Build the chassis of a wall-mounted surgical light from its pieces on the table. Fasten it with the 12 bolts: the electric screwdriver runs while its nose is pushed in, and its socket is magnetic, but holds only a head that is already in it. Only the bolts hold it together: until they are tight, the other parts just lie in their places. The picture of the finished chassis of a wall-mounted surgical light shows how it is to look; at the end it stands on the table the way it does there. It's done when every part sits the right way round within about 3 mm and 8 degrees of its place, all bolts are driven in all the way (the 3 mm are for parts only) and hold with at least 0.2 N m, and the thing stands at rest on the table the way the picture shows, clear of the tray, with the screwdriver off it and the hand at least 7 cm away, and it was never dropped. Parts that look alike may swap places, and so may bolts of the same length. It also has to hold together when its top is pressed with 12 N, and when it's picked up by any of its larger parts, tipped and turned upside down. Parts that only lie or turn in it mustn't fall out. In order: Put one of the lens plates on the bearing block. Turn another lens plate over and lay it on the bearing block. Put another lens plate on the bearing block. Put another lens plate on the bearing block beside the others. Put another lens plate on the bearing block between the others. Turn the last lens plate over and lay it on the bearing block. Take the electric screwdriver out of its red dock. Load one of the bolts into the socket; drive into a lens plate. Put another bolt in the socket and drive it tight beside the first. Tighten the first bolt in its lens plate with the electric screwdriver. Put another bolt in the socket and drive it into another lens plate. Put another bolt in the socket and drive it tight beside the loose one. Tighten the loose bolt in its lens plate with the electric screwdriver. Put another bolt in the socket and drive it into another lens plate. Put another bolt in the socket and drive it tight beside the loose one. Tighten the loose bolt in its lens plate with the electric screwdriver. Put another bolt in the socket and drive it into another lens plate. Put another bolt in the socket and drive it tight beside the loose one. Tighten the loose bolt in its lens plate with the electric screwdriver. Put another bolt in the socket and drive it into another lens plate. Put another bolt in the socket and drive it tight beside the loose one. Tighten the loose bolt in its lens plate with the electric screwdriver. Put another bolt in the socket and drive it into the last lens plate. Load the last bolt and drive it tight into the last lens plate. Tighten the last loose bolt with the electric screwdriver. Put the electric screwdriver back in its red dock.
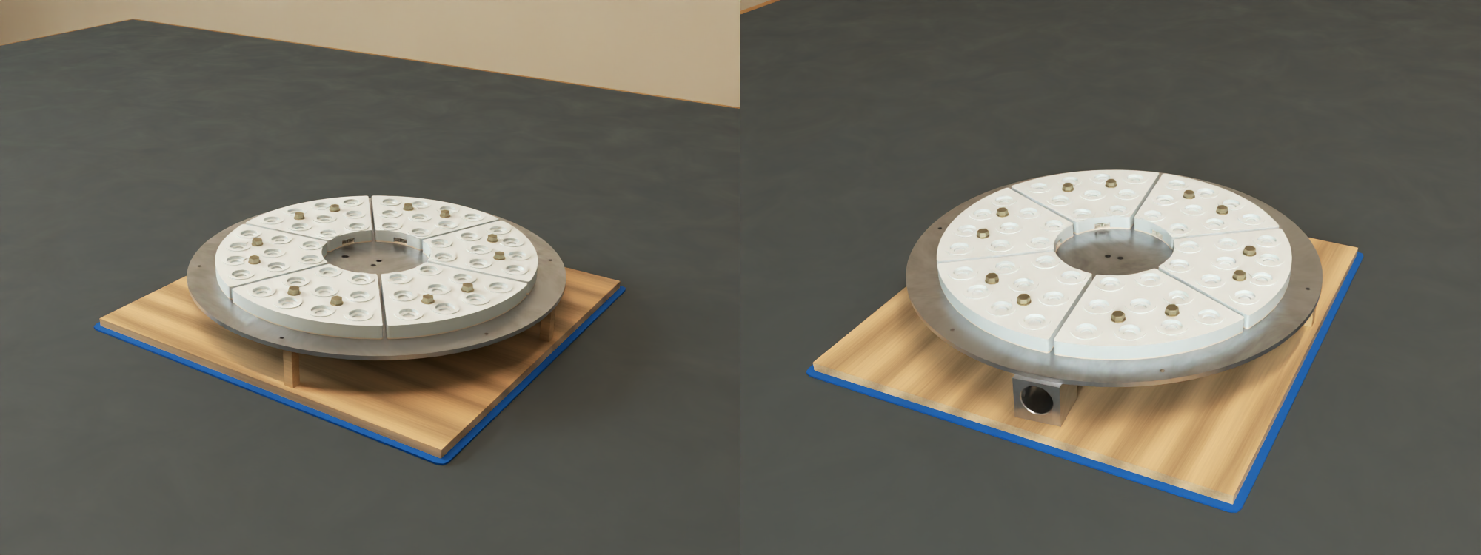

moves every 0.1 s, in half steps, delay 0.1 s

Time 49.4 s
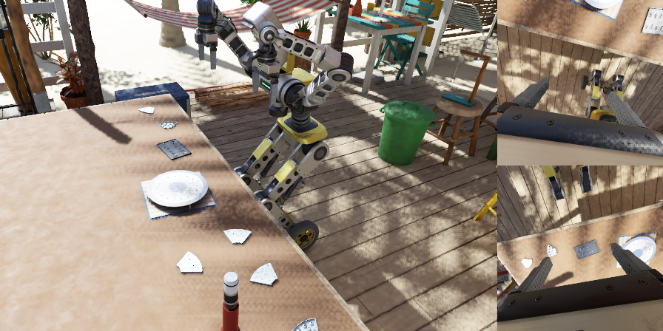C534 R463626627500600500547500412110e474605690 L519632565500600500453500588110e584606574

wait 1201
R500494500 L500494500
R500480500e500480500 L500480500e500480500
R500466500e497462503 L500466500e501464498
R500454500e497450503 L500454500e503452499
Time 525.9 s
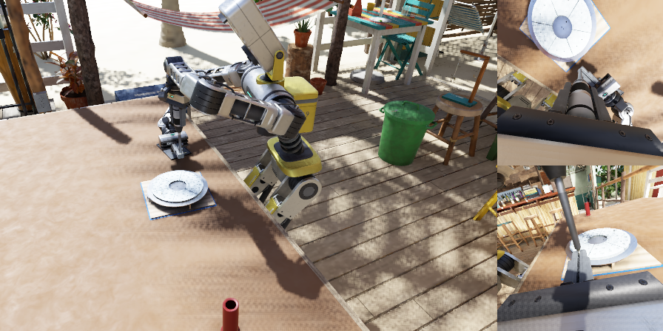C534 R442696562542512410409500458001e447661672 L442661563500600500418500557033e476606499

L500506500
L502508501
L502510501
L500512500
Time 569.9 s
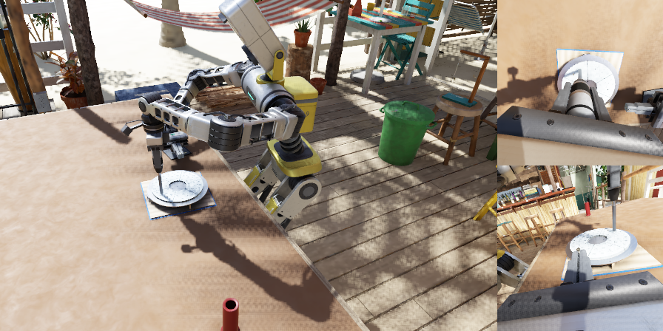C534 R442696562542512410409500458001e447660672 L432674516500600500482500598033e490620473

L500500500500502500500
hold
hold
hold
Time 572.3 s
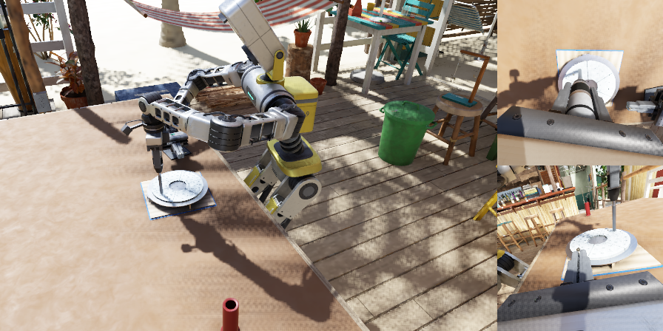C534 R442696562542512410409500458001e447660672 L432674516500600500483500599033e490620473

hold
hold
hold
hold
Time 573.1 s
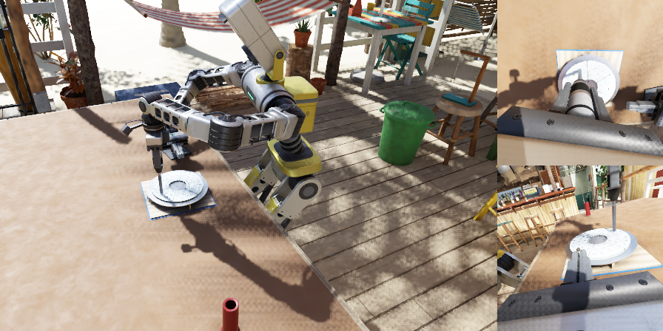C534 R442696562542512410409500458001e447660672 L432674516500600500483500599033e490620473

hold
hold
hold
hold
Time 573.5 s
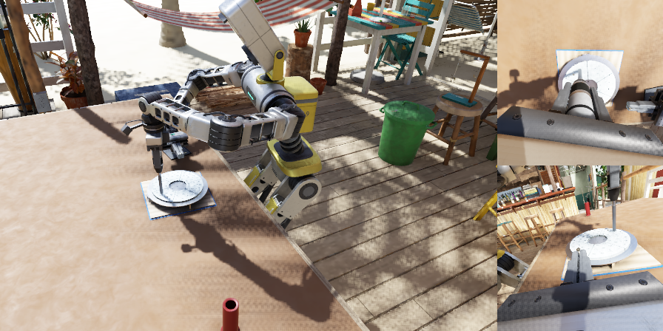C534 R442696562542512410409500458001e447660672 L432674516500600500483500599033e490620473

hold
hold
hold
hold
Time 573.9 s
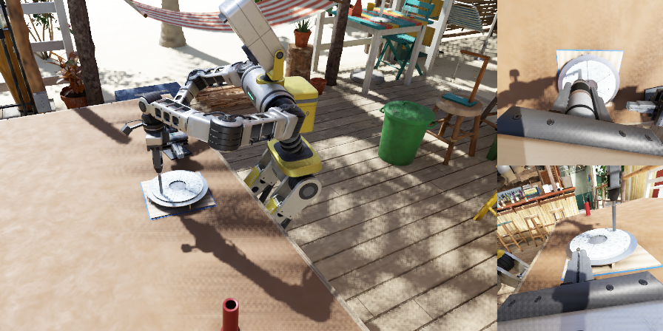C534 R442696562542512410409500458001e447660672 L432674516500600500483500599033e490620473

hold
hold
hold
hold
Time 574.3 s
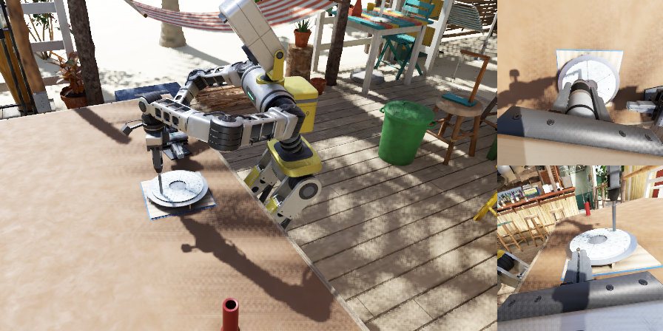C534 R442696562542512410409500458001e447660672 L432674516500600500483500599033e490620473

hold
hold
hold
hold
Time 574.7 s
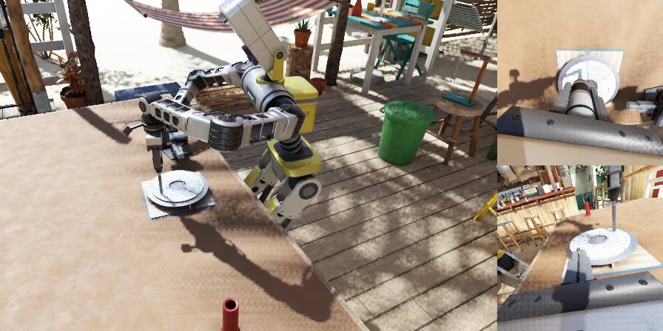C534 R442696562542512410409500458001e447660672 L432674516500600500483500599033e490620473

hold
hold
hold
hold
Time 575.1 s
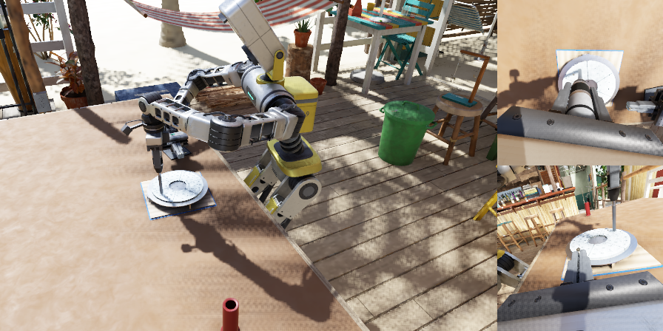C534 R442696562542512410409500458001e447660672 L432674516500600500483500599033e490620473

hold
hold
hold
hold
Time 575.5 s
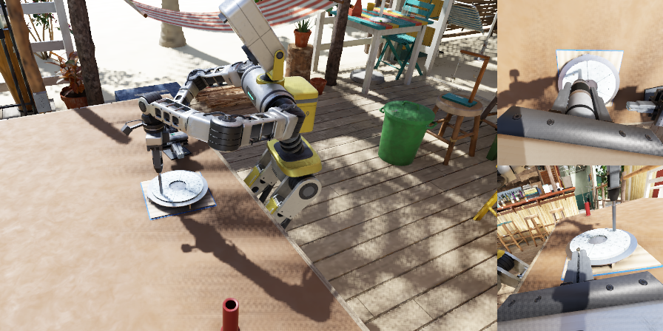C534 R442696562542512410409500458001e447660672 L432674516500600500483500599033e490620473

hold
hold
hold
hold
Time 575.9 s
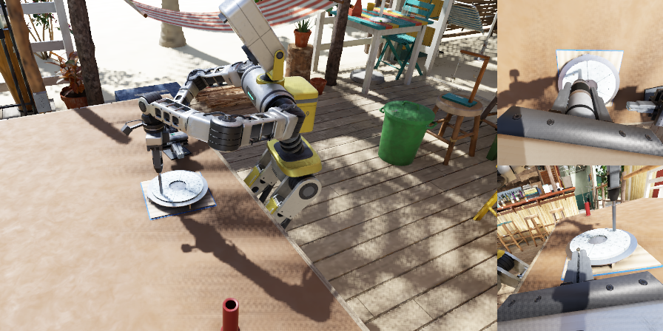C534 R442696562542512410409500458001e447660672 L432674516500600500483500599033e490620473

hold
L500502500
L500504500
L500508500
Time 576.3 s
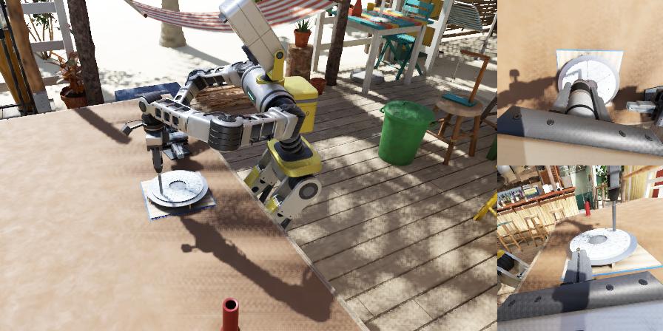C534 R442696562542512410409500458001e447660672 L432674516500600500483500599033e490620473

L500510500
L500510500
hold
hold
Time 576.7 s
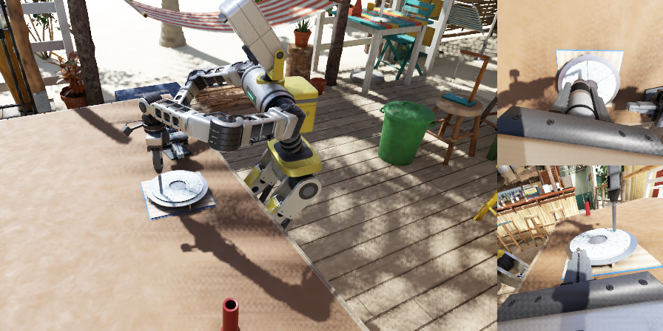C534 R442696562542512410409500458001e447660672 L432675516500600500483500599033e490620473

L500508500
hold
hold
L500508500
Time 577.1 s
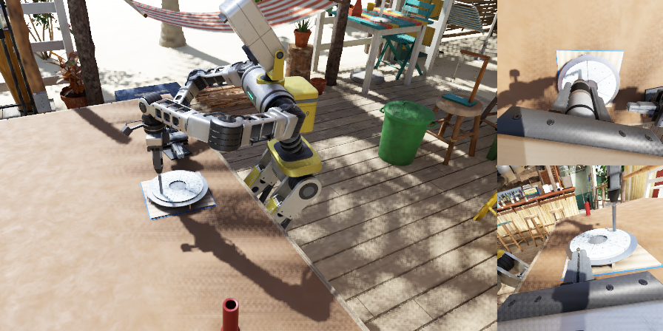C534 R442696562542512410409500458001e447660672 L432675516500600500483500599033e490620473

hold
hold
hold
L500508500
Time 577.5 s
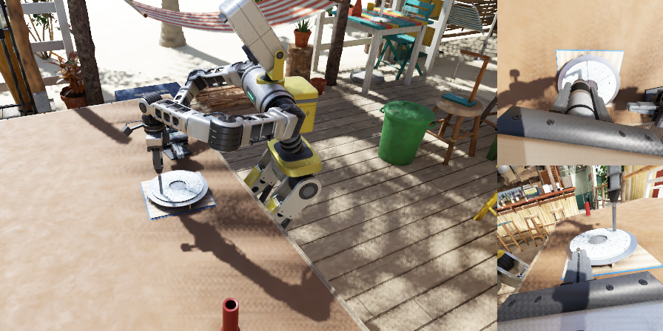C534 R442696562542512410409500458001e447660672 L432675516500600500483500599033e490620473

hold
hold
L500508500
hold
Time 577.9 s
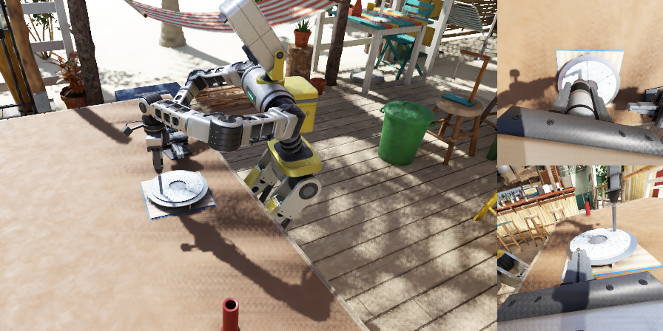C534 R442696562542512410409500458001e447660672 L432675516500600500483500599033e490620473

hold
L500508500
hold
hold
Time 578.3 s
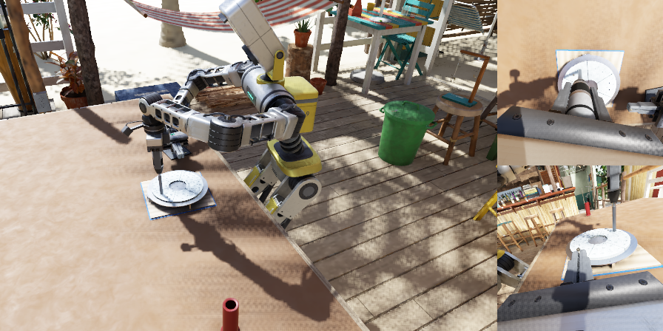C534 R442696562542512410409500458001e447660672 L432675516500600500483500599033e490620473

L500508500
hold
hold
L500508500
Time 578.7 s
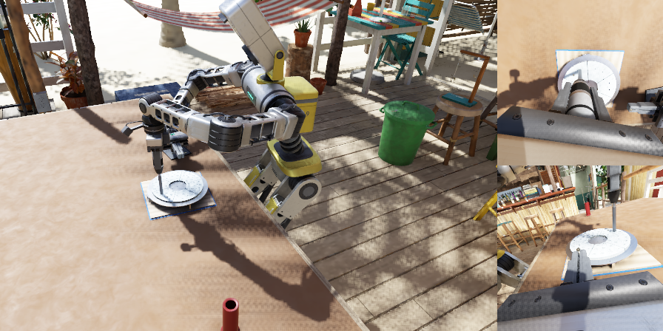C534 R442696562542512410409500458001e447660672 L432676516500600500483500599033e490620473

hold
hold
hold
hold
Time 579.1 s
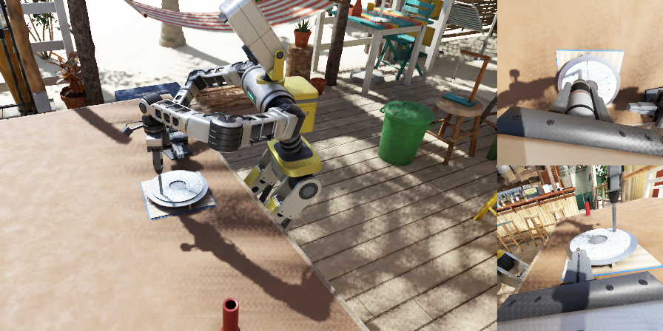C534 R442696562542512410409500458001e447660672 L432676516500600500483500599033e490620473

hold
hold
hold
L500508500
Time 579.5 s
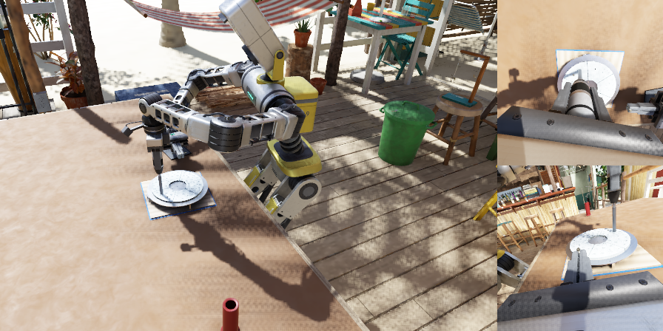C534 R442696562542512410409500458001e447660672 L432676516500600500483500598033e490620473

hold
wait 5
L500506500
L500502500
L500500500
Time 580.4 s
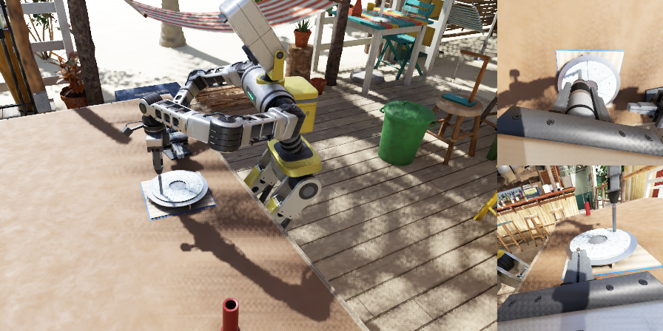C534 R442696562542512410409500458001e447660672 L432675516500600500483500599033e490620473

L500500500
L500500500
hold
hold
